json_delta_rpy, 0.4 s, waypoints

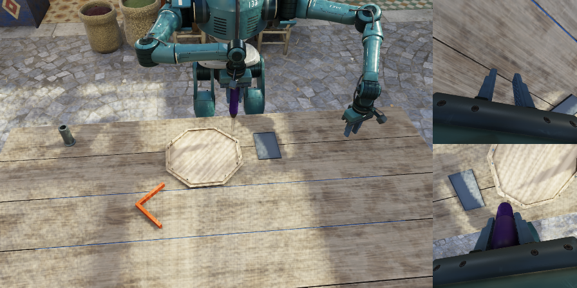R 399 -35 235, 0 0 -100, -1 -100 0, 34. L 494 421 113, 0 0 -100, 34 -94 0, 30. Base. Camera 1358 -194 1064, -66 6 -75, 9 100 0

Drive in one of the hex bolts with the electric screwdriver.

{"right": {"position": {"x": -0.8, "y": 0.5, "z": -10.9}, "rotation": {"roll": -0.1, "pitch": 0.5, "yaw": -0.3}, "grip": 0.00}, "left": {"position": {"x": -0.1, "y": -0.5, "z": 0.1}, "rotation": {"roll": 0.0, "pitch": -0.1, "yaw": 0.0}}, "base": {"forward": -0.4, "left": 0.5, "turn_left": 0.0}}
